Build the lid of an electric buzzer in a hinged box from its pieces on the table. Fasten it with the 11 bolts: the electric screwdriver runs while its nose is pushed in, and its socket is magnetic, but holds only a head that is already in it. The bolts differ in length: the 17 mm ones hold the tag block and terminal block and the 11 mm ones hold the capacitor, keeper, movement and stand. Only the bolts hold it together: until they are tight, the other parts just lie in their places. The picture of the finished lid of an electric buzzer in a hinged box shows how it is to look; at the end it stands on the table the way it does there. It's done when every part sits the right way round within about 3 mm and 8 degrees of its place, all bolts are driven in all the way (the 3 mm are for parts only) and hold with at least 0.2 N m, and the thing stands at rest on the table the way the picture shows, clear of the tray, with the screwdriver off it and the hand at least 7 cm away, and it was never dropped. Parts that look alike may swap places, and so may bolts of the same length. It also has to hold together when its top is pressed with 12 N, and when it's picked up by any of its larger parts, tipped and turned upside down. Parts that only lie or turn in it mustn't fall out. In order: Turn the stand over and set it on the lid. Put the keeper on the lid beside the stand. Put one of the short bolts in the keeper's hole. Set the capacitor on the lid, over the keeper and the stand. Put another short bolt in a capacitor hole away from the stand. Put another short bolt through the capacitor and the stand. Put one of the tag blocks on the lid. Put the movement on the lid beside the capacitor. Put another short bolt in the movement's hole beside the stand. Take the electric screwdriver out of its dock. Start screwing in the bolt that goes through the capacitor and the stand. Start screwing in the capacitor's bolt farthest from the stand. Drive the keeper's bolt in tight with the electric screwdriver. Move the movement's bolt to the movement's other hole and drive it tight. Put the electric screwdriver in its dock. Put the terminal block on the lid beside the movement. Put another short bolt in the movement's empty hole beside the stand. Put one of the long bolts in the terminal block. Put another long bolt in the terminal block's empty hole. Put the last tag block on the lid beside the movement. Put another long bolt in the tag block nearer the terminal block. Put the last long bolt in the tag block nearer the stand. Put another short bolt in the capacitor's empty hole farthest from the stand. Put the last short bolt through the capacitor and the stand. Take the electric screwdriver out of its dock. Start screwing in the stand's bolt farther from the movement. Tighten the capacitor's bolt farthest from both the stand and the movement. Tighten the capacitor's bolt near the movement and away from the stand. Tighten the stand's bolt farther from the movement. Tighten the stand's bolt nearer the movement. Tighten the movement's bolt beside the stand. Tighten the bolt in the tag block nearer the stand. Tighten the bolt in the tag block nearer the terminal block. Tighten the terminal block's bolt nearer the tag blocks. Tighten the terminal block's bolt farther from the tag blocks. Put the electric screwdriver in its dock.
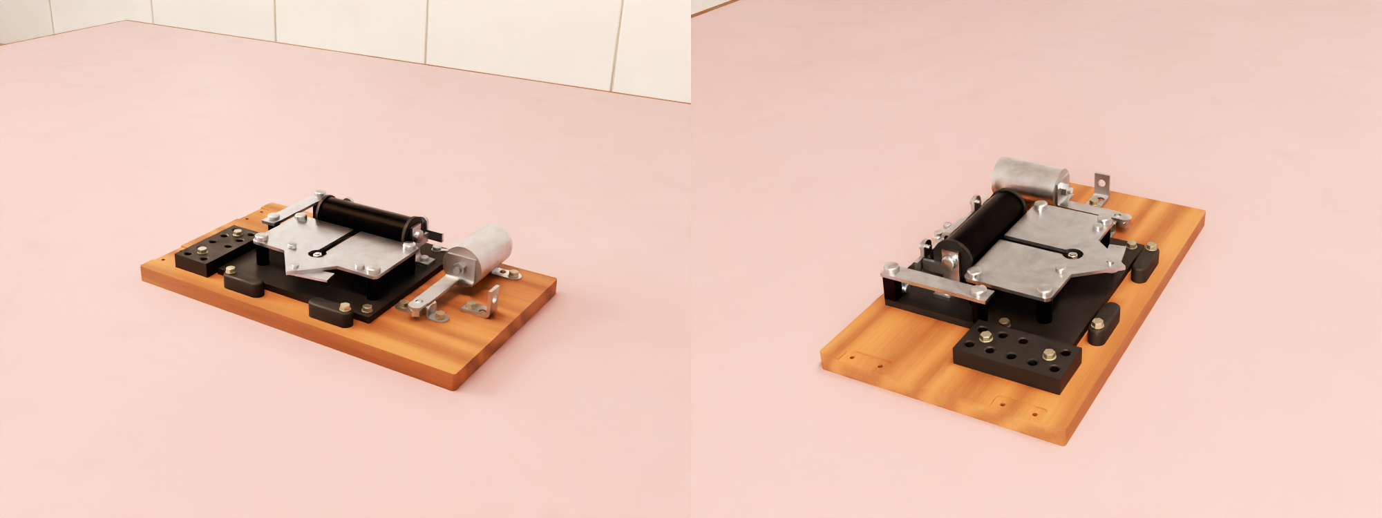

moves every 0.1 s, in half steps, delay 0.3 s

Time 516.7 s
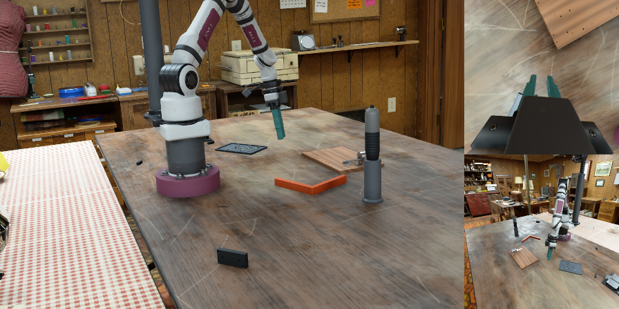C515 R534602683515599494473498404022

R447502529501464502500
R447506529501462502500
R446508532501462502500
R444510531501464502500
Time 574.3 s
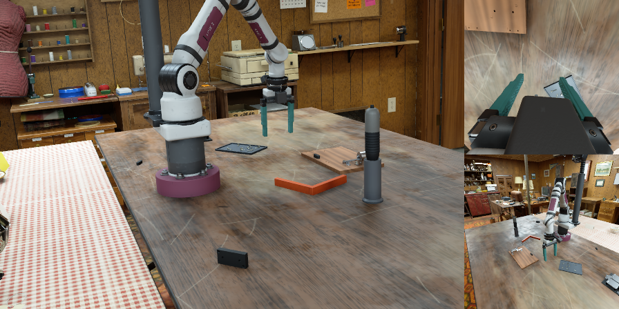C515 R530598688497599510404500471076

R446498582508500504500
R446498582508500501500
R445500580508500501500
R441502578507500502500
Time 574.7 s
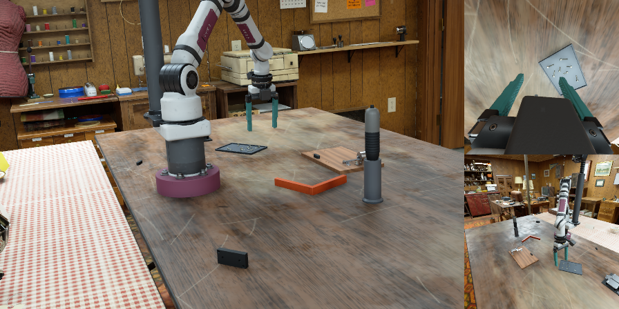C515 R521597703496599514404500471076

R440500577508500504500
R438500575
R436502575507502502500
R433502574507502502500
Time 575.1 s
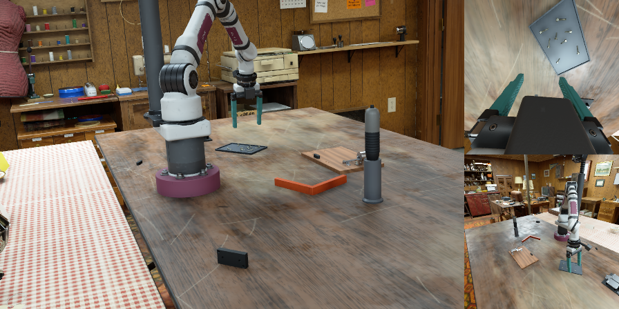C515 R507597722494598518404500471076

R433504574507500502500
R435506573507500502500
R432506570507500502500
R428506568507500502500
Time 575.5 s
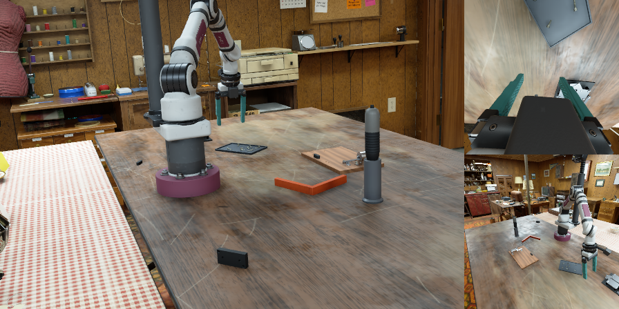C515 R495597736493598521404499472076

R427508566507500502500
R426508565507500502500
R423504561507500502500
R424504556507502502500
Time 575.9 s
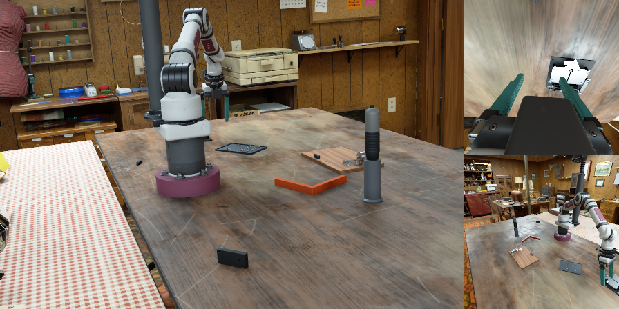C515 R478599753492597524404499472076

R434508549
R446512542506500501500
R463512530
R475510521
